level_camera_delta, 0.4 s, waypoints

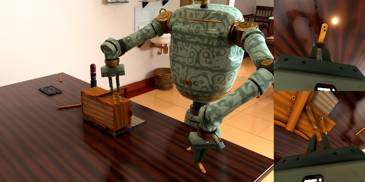R -101 541 1428, 10 99 -8, 99 -9 4, 19. L 251 698 1067, -12 99 12, -97 -9 -22, 14. Base. Camera 757, 0 36 93, 100 -1 0

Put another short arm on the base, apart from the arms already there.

R520450460480529468504 L450440550525524538486
